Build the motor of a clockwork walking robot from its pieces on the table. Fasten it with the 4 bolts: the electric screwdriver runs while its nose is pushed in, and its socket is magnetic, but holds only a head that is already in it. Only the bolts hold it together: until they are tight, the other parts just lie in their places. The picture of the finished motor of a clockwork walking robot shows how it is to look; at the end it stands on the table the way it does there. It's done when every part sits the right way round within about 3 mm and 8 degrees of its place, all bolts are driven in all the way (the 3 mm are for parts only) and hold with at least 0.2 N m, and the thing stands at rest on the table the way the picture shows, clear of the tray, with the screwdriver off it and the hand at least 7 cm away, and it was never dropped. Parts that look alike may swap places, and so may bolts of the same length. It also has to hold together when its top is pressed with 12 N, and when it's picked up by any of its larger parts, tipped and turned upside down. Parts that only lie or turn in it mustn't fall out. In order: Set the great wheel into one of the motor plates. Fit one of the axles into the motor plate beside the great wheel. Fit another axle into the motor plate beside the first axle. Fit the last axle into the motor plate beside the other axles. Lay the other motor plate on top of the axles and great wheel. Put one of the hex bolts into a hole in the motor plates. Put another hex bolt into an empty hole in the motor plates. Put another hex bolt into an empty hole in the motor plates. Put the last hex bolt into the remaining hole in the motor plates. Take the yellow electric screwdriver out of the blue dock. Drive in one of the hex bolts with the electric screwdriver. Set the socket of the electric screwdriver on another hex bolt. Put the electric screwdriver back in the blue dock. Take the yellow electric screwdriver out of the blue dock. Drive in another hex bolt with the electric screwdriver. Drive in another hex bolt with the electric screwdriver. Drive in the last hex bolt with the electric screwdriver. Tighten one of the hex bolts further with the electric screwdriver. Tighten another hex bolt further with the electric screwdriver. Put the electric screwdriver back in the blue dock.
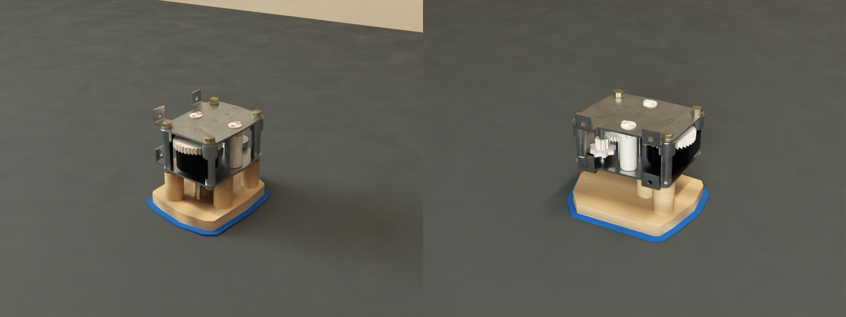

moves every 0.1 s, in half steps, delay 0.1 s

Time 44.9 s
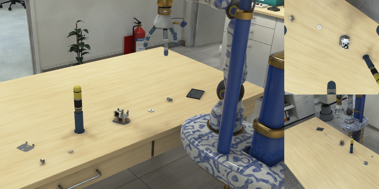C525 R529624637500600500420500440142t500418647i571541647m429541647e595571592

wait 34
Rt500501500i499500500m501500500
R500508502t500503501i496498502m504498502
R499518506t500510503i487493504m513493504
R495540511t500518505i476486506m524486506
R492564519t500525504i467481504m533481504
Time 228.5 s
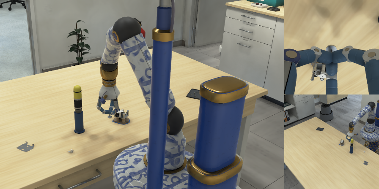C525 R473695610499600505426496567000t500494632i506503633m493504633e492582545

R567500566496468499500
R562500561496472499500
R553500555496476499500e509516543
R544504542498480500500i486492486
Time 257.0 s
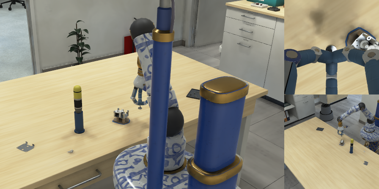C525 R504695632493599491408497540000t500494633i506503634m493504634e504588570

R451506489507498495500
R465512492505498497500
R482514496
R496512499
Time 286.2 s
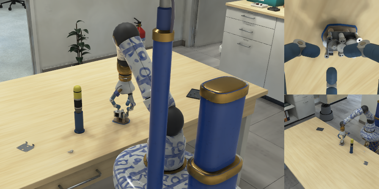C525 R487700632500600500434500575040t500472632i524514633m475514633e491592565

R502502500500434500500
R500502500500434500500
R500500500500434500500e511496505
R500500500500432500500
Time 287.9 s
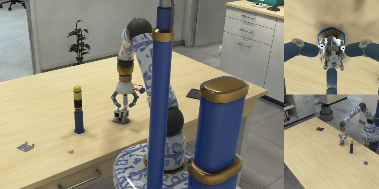C525 R488701631500600500419500442043t500470632i526515633m474515633e503589569

R500500500500444500500
R500500500500456500500e504500501
R500500500500472500500
R500500500500486500500
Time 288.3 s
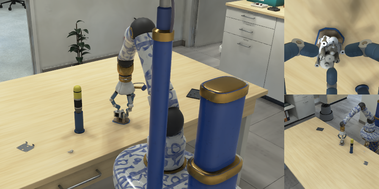C525 R488701631500600500447500415043t500470632i526515633m474515633e505588570

R502500500
hold
R500500500500500500500
R500500500
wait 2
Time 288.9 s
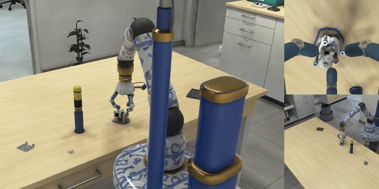C525 R488701631500600500453500412043t500470632i526515633m474515633e505588570

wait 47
R500500500500506500500
R500500500500512500500t500502501i498499500m502499500
R500500498500526500500t500503500i497498499m503498499
R502500498500540500500t500506498i493496497m507496497
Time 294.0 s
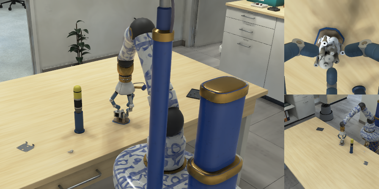C525 R488701631500600500447500415042t500471633i525515633m475515633e505588570

R502500498500552500500t500510495i487493493m513492493
R502500500500560500500t500513494i484491490m516491490
R502500498500564500500t500512494i485491490m515491490
R502500498500564500500t500510496i489493494m511493494
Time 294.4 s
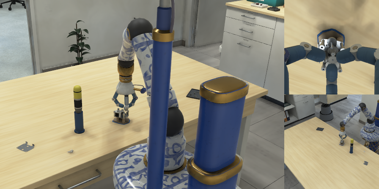C525 R488701631500600500418500443012t500483628i511507625m489507625e503589569

R502498498500564500500t500507499i494496499m506496499
R502498498500564500500t500505501i495498501m504498502
R502500498500564500500t500504501i495498500e479504491
R502502498500564500500t500503501i495498500m504499501
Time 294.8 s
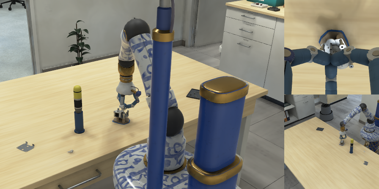C525 R489701631500600500401500488000t500490627i507503626m493503626e500589568

R502502498500564500500t500507498i491495495m509496496
R504502499500562500500t500508496i490495493m510495494
R502502498500552500500t500507497i491495494m509495495
R500504498500540500500t500496504i504503504m496503505
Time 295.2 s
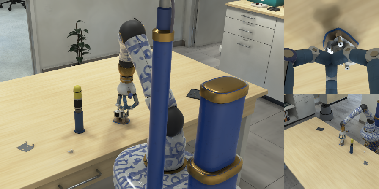C525 R489702631500600500406500535000t500492629i506503628m494503628e496590566

R500508500500524500500
R500514500500510500500
Rt500499501
R502504500
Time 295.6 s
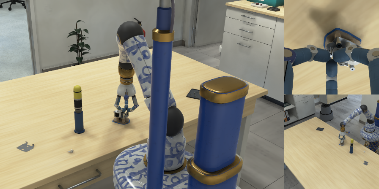C525 R489704630500600500413500549006t500489633i510506632m490506633e494591567

hold
R500500500
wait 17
R500502500
R500506500
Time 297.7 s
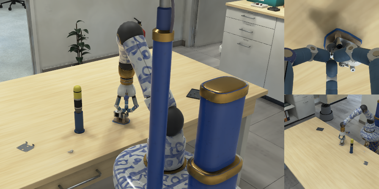C525 R489704631500600500413500549007t500489633i510506632m490506633e494591567

R500506500
R500504500
R500504500
R500504500
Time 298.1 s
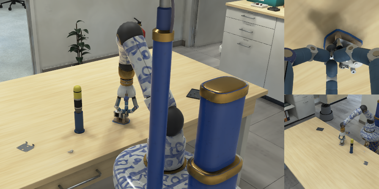C525 R489705631500600500413500549007t500489633i510506632m490506633e494592567

hold
hold
hold
hold
hold
hold
Rm499500501
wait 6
Rm499500502
hold
hold
hold
hold
hold
Rm498501502
hold
Rt500501500m499500501
Rt500505500i496498501m504498501
Rt500505500i496498500m504498500
Rt500505500i496498500m504498500
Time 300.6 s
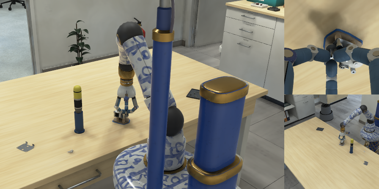C525 R489705631500600500413500549005t500490633i510506633m491505633e494592568

Rt500502500
Rt500503498i497498498m504498497
Rt500505496i494496496m507496495
Rt500507495i491494494m509494493
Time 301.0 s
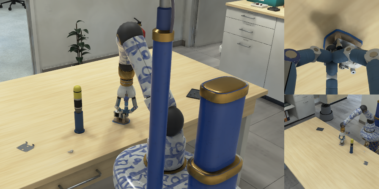C525 R489705631500600500413500549000t500493634i507505633m493504633e494592568

Rt500507495m509494493
hold
hold
hold
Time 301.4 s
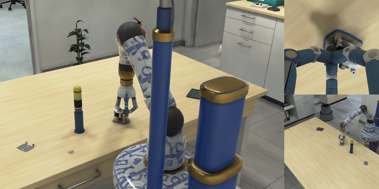C525 R489705631500600500413500549000t500493633i506504632m493504633e494592568

Ri493495494
Rt500504496i496497496m506496495
Rt500499498i501500499m501499498
Rt500497499i503501500m498501499
Rt500497500i503501501
hold
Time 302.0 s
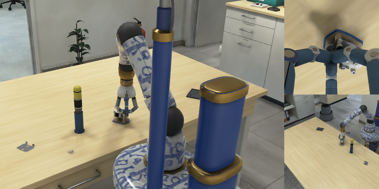C525 R489705631500600500413500549001t500491632i507504632m492504632e494592568

Rt500504500i497499501m503498500
Rt500505500i497498501
Rt500505500i496498501m504498501
Rt500502499i499499499m502499499
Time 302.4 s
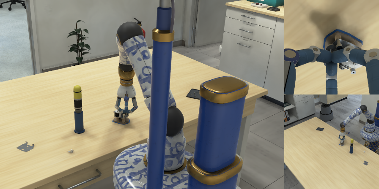C525 R489705630500600500413500549000t500493633i506504633m493504633e494592568

Rt500504497i495497497m505497496
Rt500507495i492495494m508495493
Rt500508494i491494493m510494492
Rt500507495m509495493
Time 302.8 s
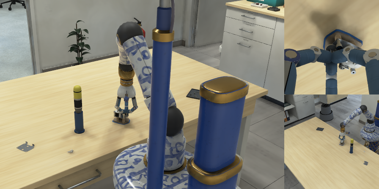C525 R489705631500600500413500549000t500494633i506504632m494503633e494592568

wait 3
Rt500505496i493496495m507496495
Rt500502498i497498498m503498498
Rt500498500i502501500m498501500
Rt500496500i503501500m498502500
R500502500m498502500
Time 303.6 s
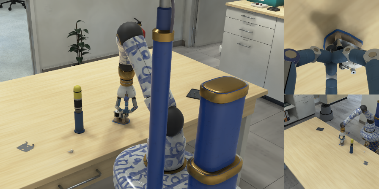C525 R489705631500600500413500549000t500493633i506504632m493503633e494592568

hold
Rt500503499i499500501m502499500
Rt500506499i497498501m504498500
Rt500505500
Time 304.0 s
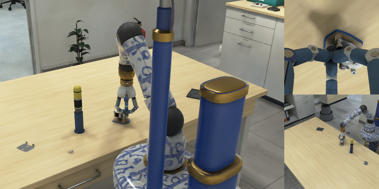C525 R489706631500600500413500549002t500490633i508504631m492505632e494592568

Rt500504500i497498501m504498500
Rt500503498i497498498m504497497
Rt500506496i494496496m508495494
Rt500508494i491495493m510494491
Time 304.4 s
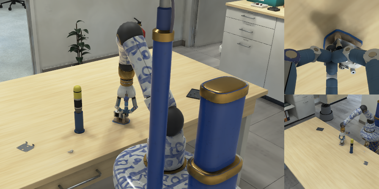C525 R489705630500600500413500549000t500493634i506504633m494504634e494592568

Rt500507495i492496495m509494493
Rm508495494
Rt500507495i492495494m509495493
Ri491495494
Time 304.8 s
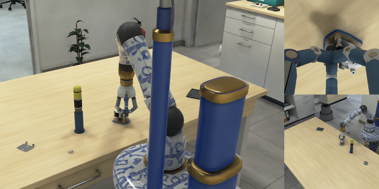C525 R489705630500600500413500549000t500494633i506504632m494503633e494592568

hold
hold
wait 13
R502502500500496500500
R502502500500494500500
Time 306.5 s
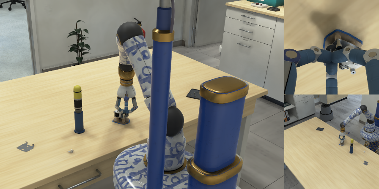C525 R489705630500600500412500548000t500494633i506504632m494503633e494592568

R502502500500492500500
R500502500500490498500
R500502500500490498500
R500502500500494500500
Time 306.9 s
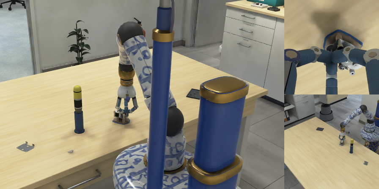C525 R489705631501600500409501542000t500494633i506504632m494503633e495592568

R502502500500496500500
R500502500
hold
hold
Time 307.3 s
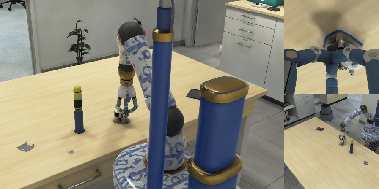C525 R489705631501600500408501540000t500494633i506504632m494503633e495592568

hold
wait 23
R500502500502500502500
R500500500505500505500
R502500498507500506500
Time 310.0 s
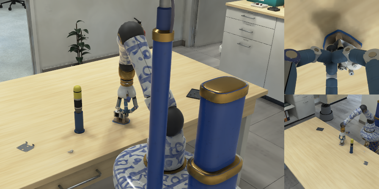C525 R489705631500600501408499540000t500494633i506504633m494503633e495591568

hold
hold
hold
hold
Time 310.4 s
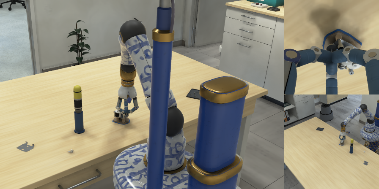C525 R490705630498600504408496540000t500494633i506504633m494503633e497590567

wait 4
Rm509494492
hold
hold
Ri491495493
Rt500506496i493496495m507496494
Rt500505496i494497496m506496495
Rt500504497i496497497m505497496
Rt500503498i496498498m504497497
Rt500502498i498499498m503498498
Rt500501500i499500500m501500500
Rt500499500i501500500m499500500
Rt500498500i502501500m498501500
R498502502t500497500m497501500
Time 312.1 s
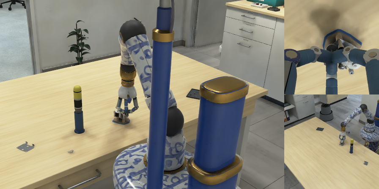C525 R490705630498600504408496540000t500493634i506504633m494503633e497590567

Rt500497500i502501500m497502500
R500500500
hold
hold
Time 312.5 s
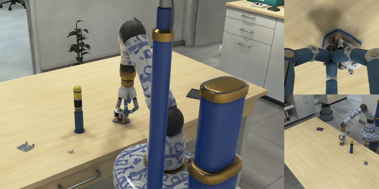C525 R489706631498600504408496540003t500490634i508505632m491505633e496590567

Ri501501501
hold
Ri502501501
R500498500
R500492500
R500486500500496500500
R500484500500486500500i499499500
R500486502500472498500t500497499i502501499m498501499
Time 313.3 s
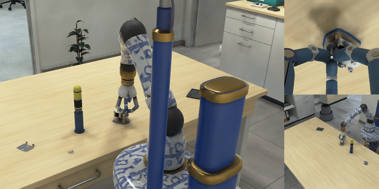C525 R489704631498600504408496539005t500490634i509506633m491505633e497589566

R498490502501458496500e502498498
R496494501499446496500t500497500i503502500m497501500
R496494501498438498500t500497500i503502500m497502500
R500494502498438498500t500496500i504502500m496502500
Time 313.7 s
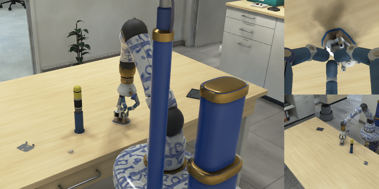C525 R489702631499600503401499510009t500487633i511506632m489506632e498589566

R500494502500438498500t500496500m496502500
R496496501500438498500t500497500i503502500
R496496501498438498500t500496499i504502500m496502500
R498494502498438498500m497502500
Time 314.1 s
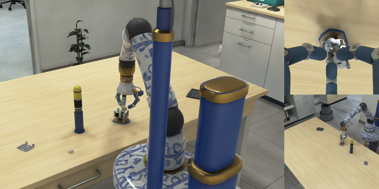C525 R489701631499600502407500464018t500483633i515508632m485508633e502588567

R498494502498438498500t500496500i504502500m496503500
R498494500498440500500t500497500m497502500e507500504
R496496501498448500500t500495500i504502500m496502500
R498498502500458500500
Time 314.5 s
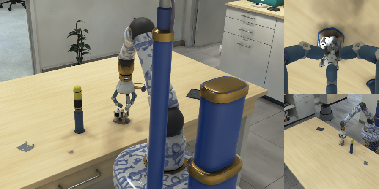C525 R488700631500600500433500426027t500478632i519511632m481511633e505588569

R500498500500472500500
R500498500500484500500
hold
hold
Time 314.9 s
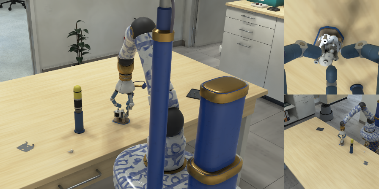C525 R488699631500600500452500412034t500475632i522512632m478512633e506588569

hold
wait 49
R500498500
R497490495
R490484488t500503500i498499500m502499500
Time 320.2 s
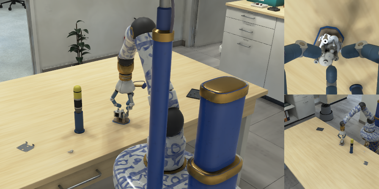C525 R488699631500600500452500412034t500475632i522512632m478512633e506588569

R475488466i497499499m503499499
R457496443t500506498i493496496m508496496
R442498428t500509496i488494493m512493493
R438500421t500509495i489494493m511493493
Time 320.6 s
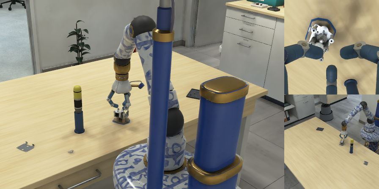C525 R483697624500600500452500412027t500478632i519511631m482511631e505585564

R434500418t500511494i487492491m513492491
R434500418t500509497i490494495m510495495
R435500416t500494506i508505508m491505508
R435498416t500494507i507505509m493505508
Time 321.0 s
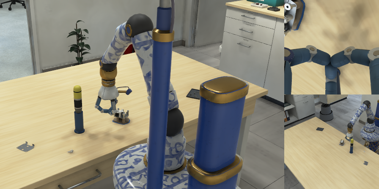C525 R469697607500600501452501412001t500490626i507503624m493503624e502581555

R435500416
R434500418
R435500416e475500466
R434500418t500503500i498499500m502499501
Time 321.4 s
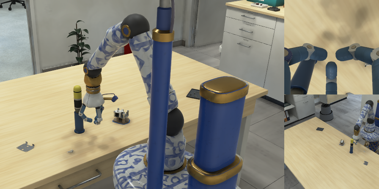C525 R454697589500600501452501412016t500484633i514508633m486507632e498580548

R434500418t500503498i497498498m503499498
R436502420t500506496i492496495m507496495
R444510428t500509495i489494492m511494492
R453518443t500506497i492495495m508496495
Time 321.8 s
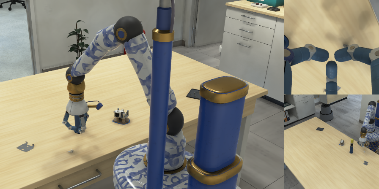C525 R440697571501600501452501412009t500487631i511506631m489506631e493581541

R472524467t500496503i504502504m496503504
R492524488m495503505
R500514498
R500504500
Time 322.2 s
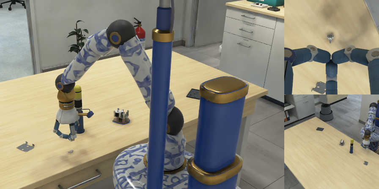C525 R434702563501600501452501412006t500488631i509505631m491505631e487583539

hold
hold
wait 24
R500500500500502500500
R502500500500508500500
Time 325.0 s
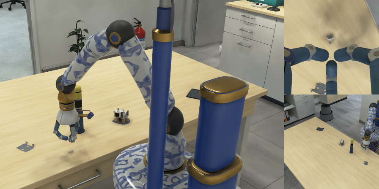C525 R434702563500600500452500412010t500486632i511506633m489506633e487583540

R502500502500520500500
R502500502500534500500
R502500500500546500500
R502500500500558500500
